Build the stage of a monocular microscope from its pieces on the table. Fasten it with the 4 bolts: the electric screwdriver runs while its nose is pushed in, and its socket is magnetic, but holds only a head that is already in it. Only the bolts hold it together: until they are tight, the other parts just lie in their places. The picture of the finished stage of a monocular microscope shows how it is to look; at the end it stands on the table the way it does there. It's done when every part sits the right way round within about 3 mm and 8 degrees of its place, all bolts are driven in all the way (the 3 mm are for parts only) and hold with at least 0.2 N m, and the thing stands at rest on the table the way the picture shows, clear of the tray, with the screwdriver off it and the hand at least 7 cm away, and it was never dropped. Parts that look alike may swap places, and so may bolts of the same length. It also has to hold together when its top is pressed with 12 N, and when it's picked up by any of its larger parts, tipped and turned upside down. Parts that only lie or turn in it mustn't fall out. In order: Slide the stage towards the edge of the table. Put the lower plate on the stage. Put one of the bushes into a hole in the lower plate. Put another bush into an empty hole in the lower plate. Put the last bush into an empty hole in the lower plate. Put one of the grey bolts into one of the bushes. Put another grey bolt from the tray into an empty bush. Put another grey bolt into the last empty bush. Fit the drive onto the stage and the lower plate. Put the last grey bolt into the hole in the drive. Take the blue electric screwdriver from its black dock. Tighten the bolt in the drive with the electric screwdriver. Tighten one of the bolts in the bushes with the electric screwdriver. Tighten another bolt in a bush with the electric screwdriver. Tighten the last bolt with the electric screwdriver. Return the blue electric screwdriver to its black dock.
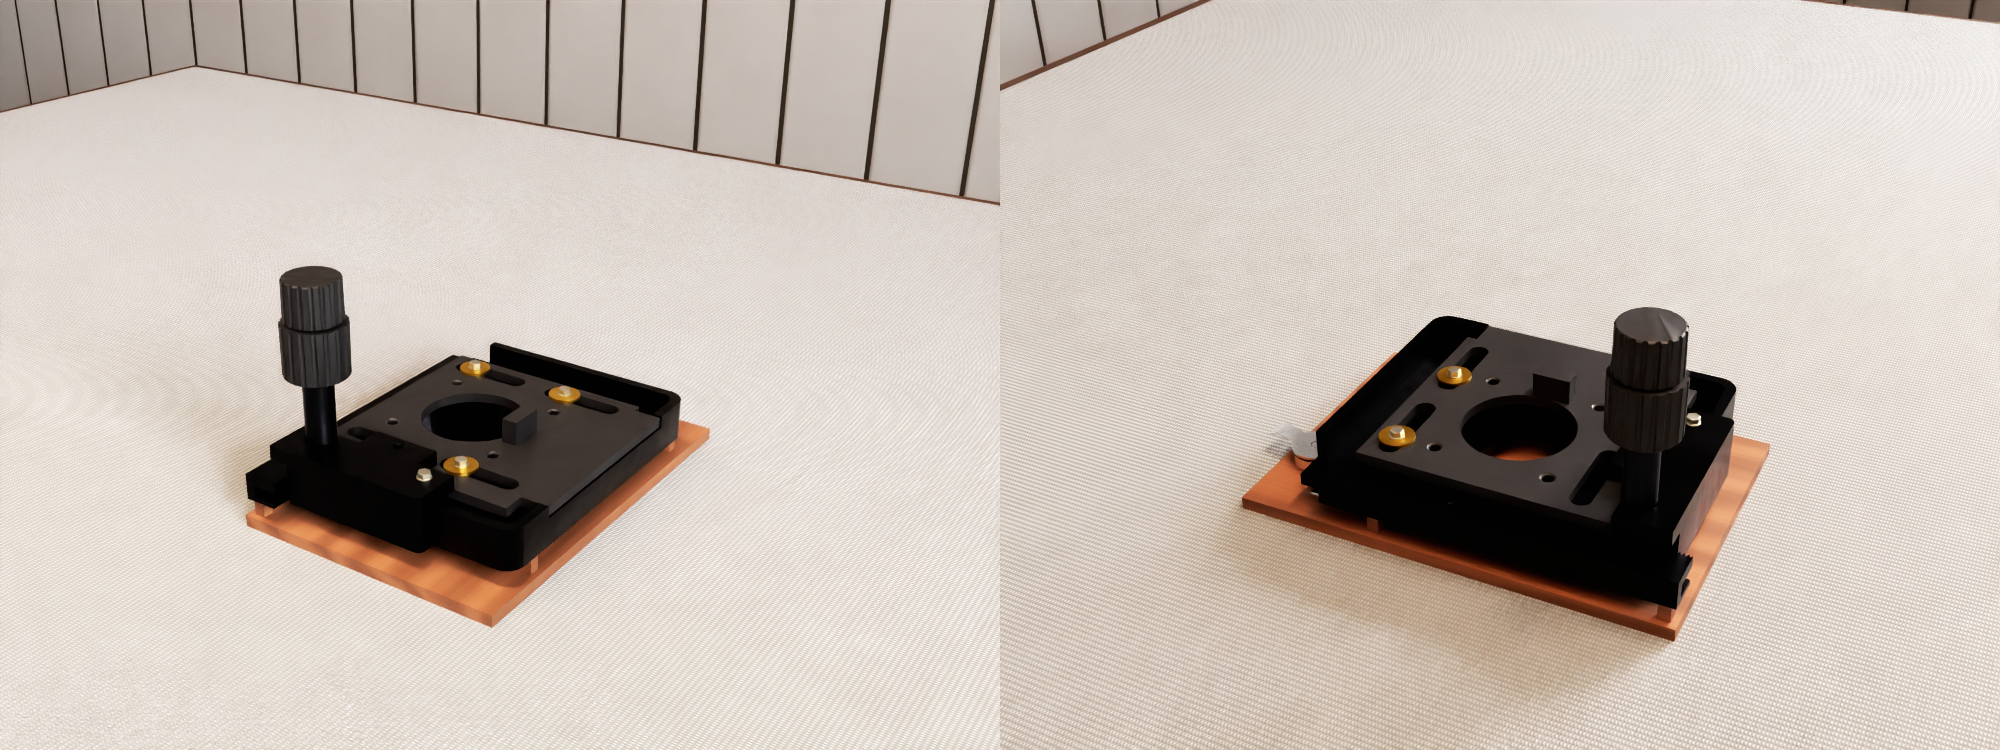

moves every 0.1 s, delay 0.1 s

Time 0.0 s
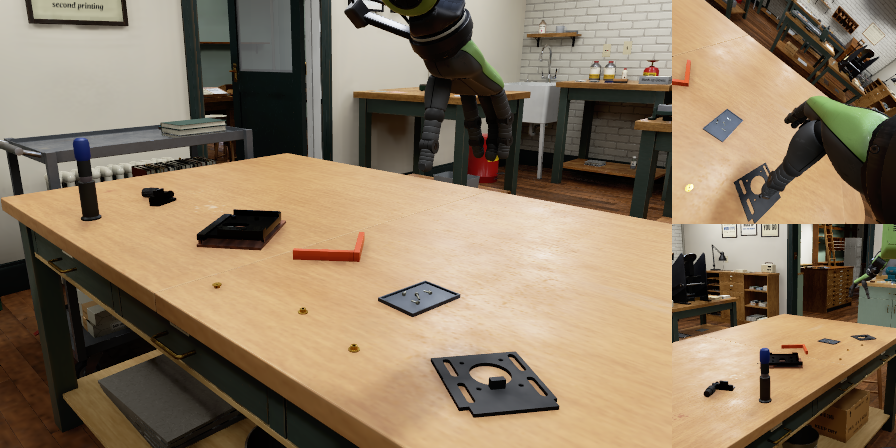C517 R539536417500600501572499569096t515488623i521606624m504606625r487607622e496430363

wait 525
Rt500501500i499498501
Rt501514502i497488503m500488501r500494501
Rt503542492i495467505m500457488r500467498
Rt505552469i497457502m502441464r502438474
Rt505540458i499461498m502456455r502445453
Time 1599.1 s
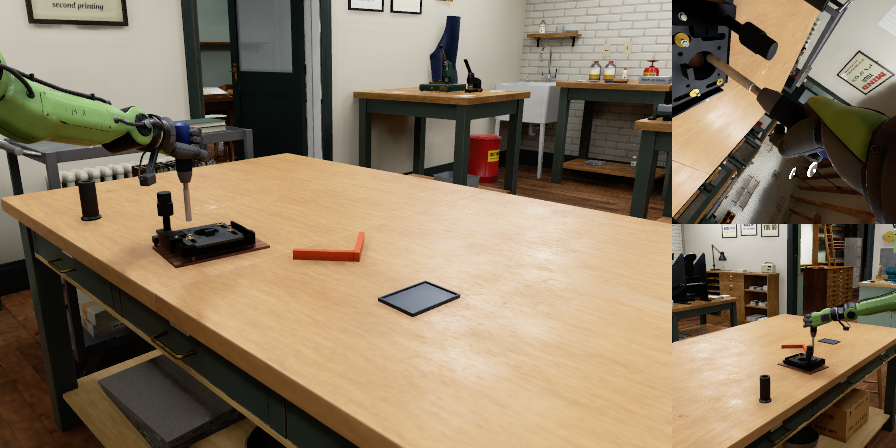C517 R441552526582513555443516581000t536561604i520535572m505533572r491529568e391511417

R499504500
hold
hold
hold
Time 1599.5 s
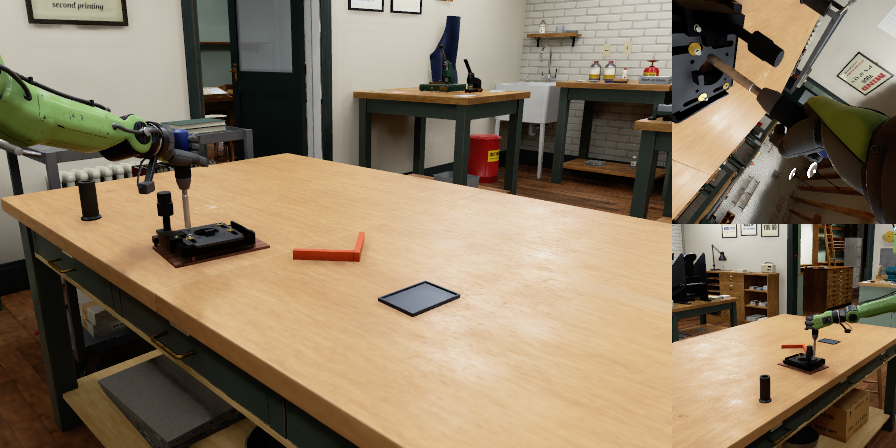C517 R441553526582513555443516581000t536561604i520535572m505533572r491529568e391511418

Rr498511483
hold
hold
hold
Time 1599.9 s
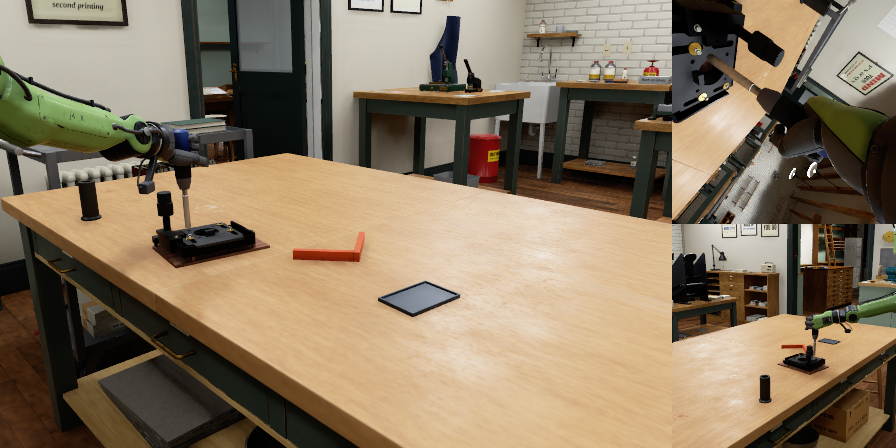C517 R441553526582513555443516581000t536561604i520535572m505533572r491529568e391511418

hold
Rr499511483
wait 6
Rm501509484
hold
Rr500511483
hold
hold
Rm500509485
hold
Rr499511483
hold
Rm499509485
hold
hold
hold
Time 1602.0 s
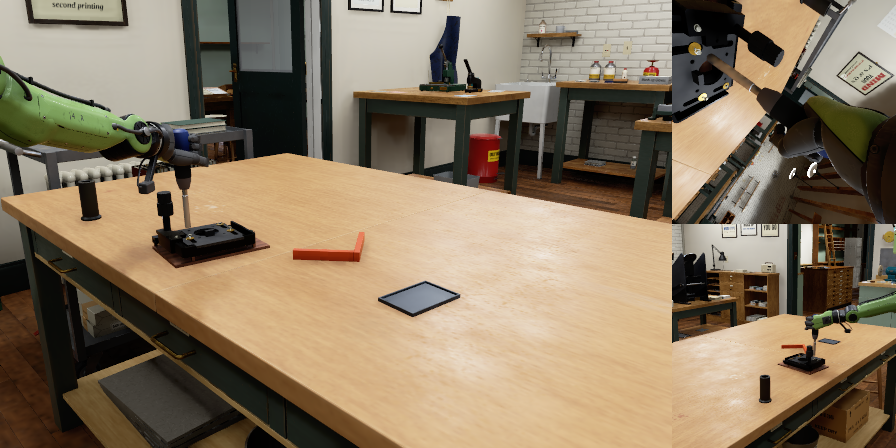C517 R441553526582513555443516581000t536561604i520535572m505533572r491529568e391511418

hold
Rm500509484
Rr498511483
hold
Ri500510485
Rr499511483
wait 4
Rm501509483
hold
hold
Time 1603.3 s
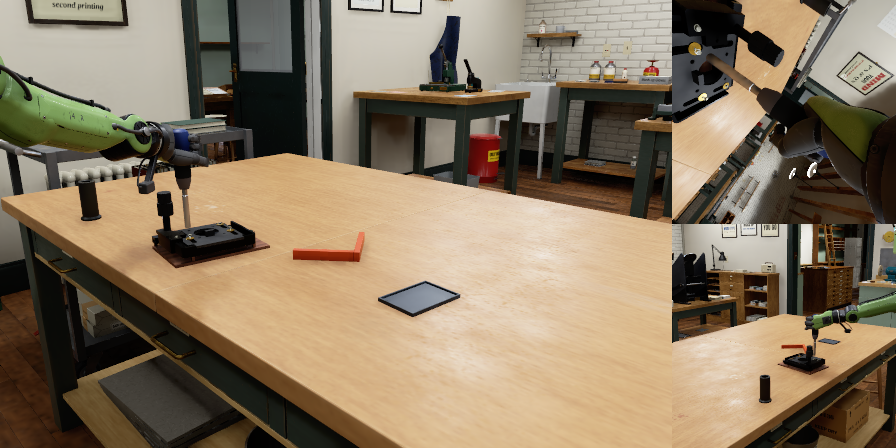C517 R441553526582513555443516581000t536561604i520535572m506533572r491529568e391511418

hold
hold
hold
hold
Rm500509484
hold
hold
Rr500511483
hold
hold
Rm499509484r499511483
hold
hold
hold
hold
Rm500509484
Ri500510486
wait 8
Ri500509485
hold
Rr498511483
hold
hold
Rr499511483
R500500499
R501503500499500500500
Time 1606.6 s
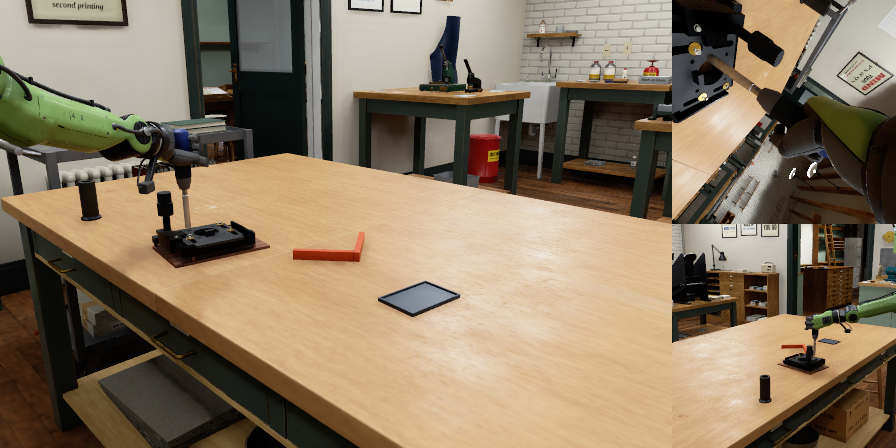C517 R441553526582513555443516581000t536562604i520535572m505533572r491529568e391511418

R502506500
R501507500499501501500
R500505499
R499502499
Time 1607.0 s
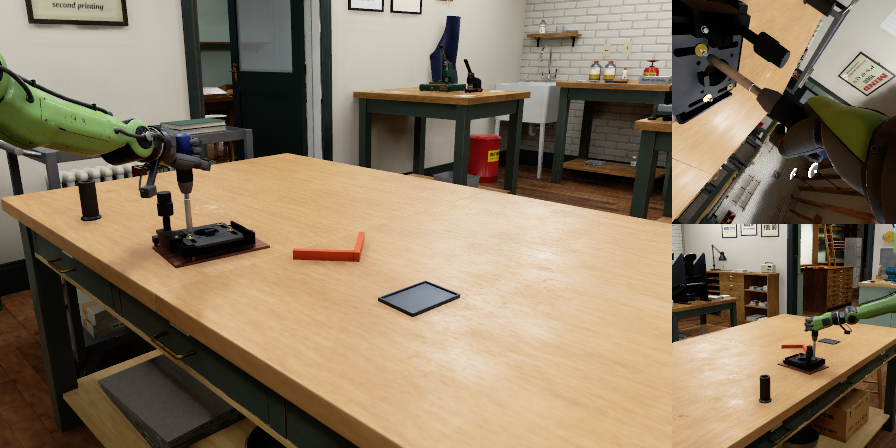C517 R442556527583514555444516581000t536562604i520535572m505533572r491529568e390512419

R499500499
hold
hold
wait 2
Rr500511483
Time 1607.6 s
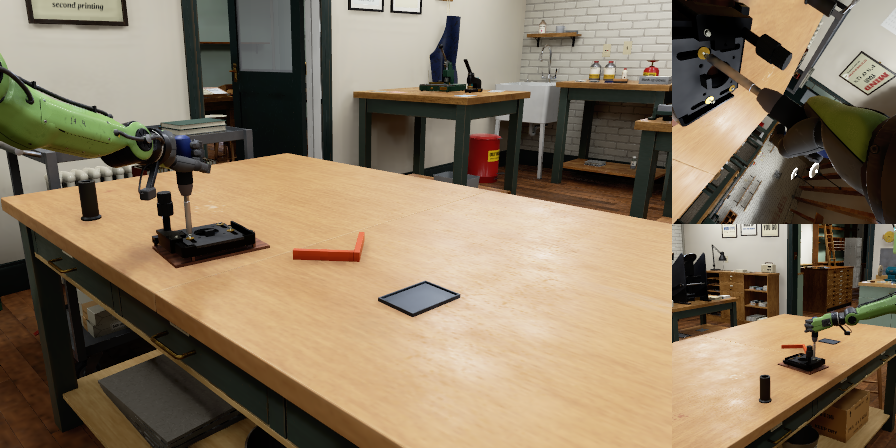C517 R442556526583514554444516581000t536562604i520535572m506533572r491529568e390512420

hold
hold
hold
Rr499511483
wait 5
Rm501509485
hold
hold
hold
hold
Rm500509485
hold
hold
hold
Rm499509485r498511483
R500500499
R500500499499500500500
R500500499r499511483
hold
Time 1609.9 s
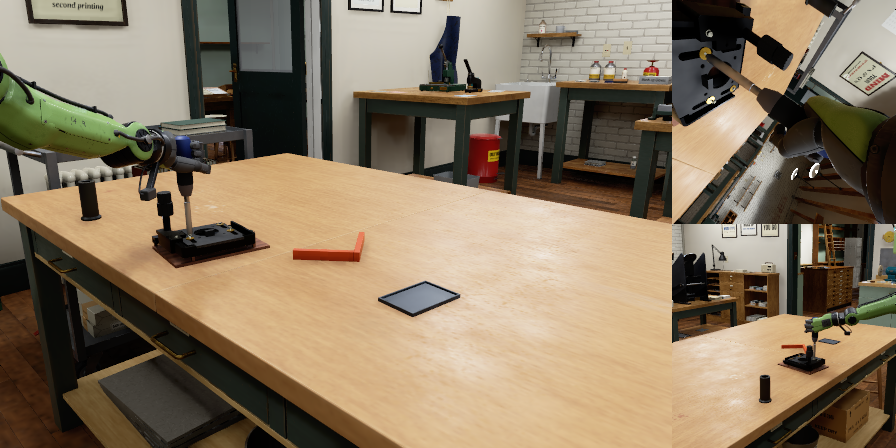C517 R442556526583514554444517581000t536562604i520535572m505533572r491529568e390512420

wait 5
Rm500509485
hold
hold
hold
Ri500509484r500511483
hold
hold
hold
Rr499511483
Rm501509484
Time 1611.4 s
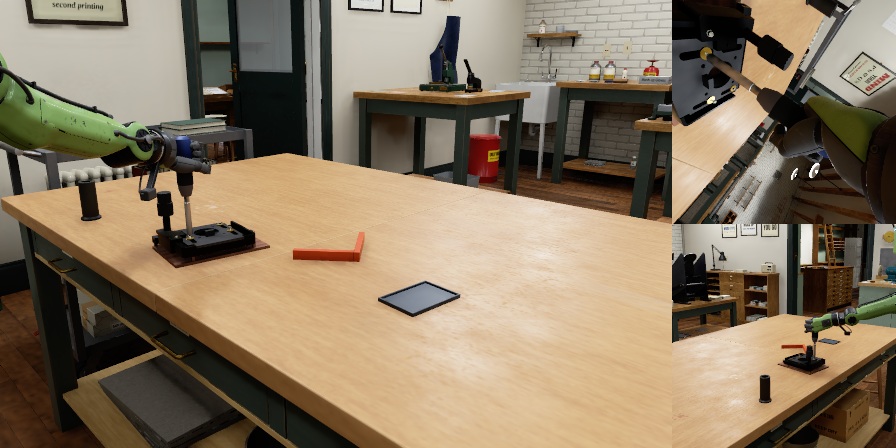C517 R442556526583514554444517581000t536561604i520535572m505533572r492529568e390512420

hold
hold
hold
Rm500509484
hold
hold
Ri500509485
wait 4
R499498500
hold
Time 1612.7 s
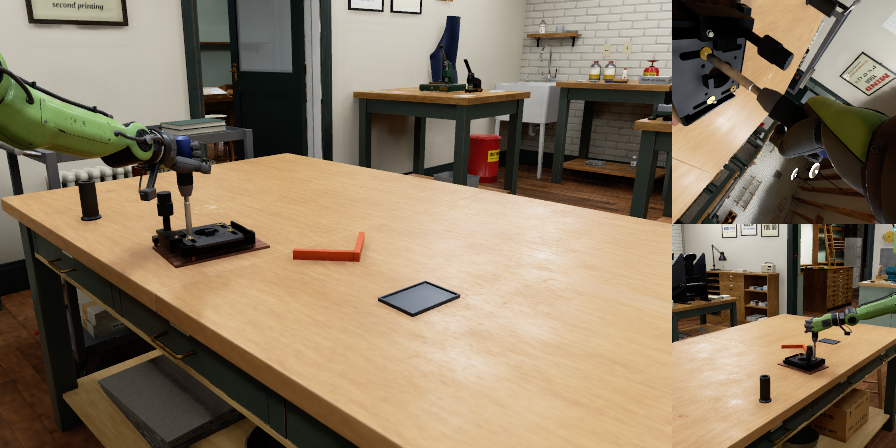C517 R442556526583514554444517581000t536561604i520535572m506533572r491529568e390512420

R500498500m499509484r498511483
hold
hold
Rr499511483
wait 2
Rm500509483
hold
Rm501509483
hold
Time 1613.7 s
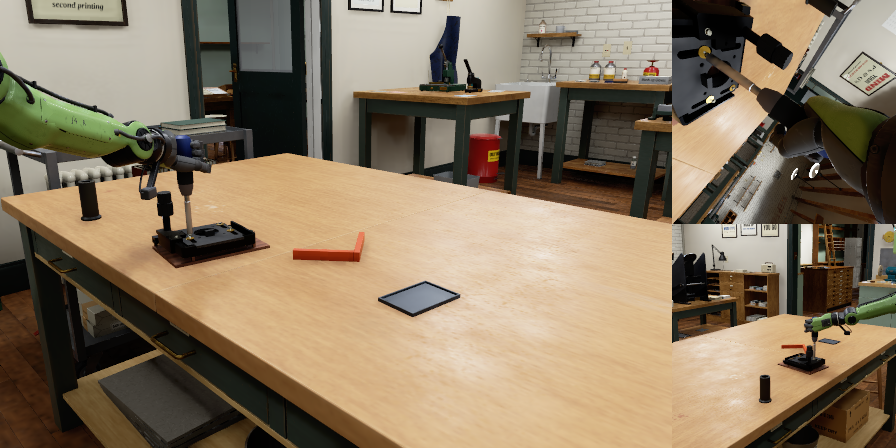C517 R442556527583514554444517581000t536561604i520535572m505533572r491529568e390512420

hold
hold
hold
hold
Ri501510486
Rm500509484r500511483
hold
hold
Rr499511483
hold
hold
Ri500509485
Rm499509484
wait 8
R499500500
R500501501r498511483
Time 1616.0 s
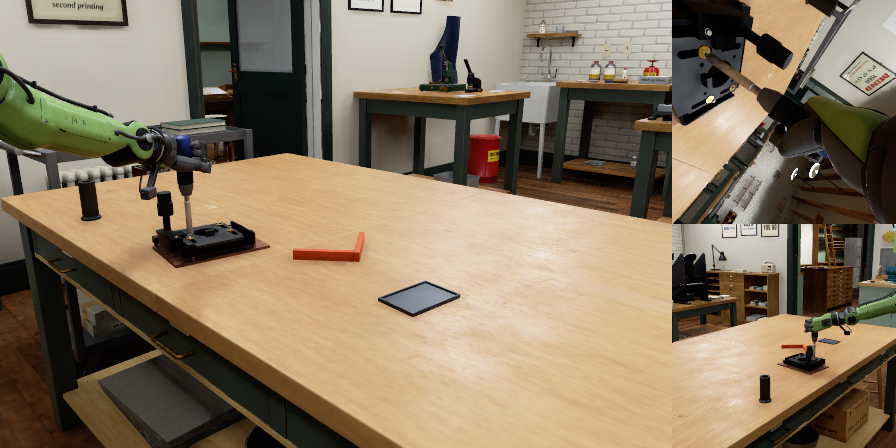C517 R442556527583514554444517581000t536562604i520535572m505533572r491529568e390512420

R500501501
R499501500m500510485
R499501499
Rr499511483
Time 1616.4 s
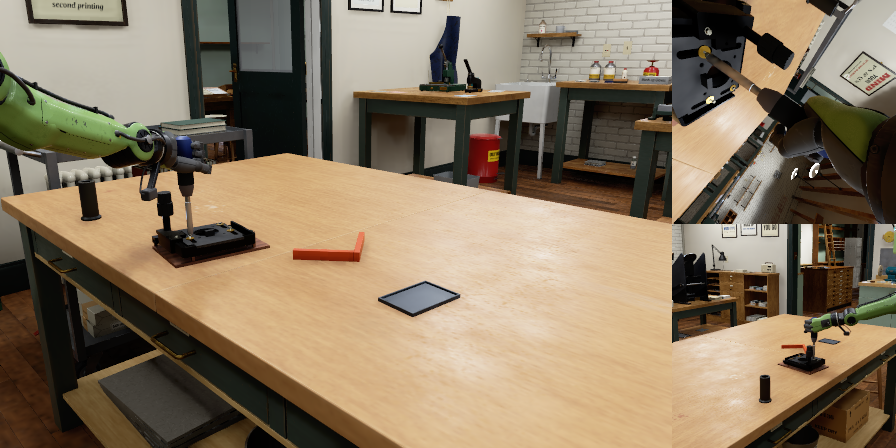C517 R442557527583514554444517581000t536562604i520535572m505533572r491529568e390512420

R500502499i500509485
R500502500500500500500
R499502500
R499502500
hold
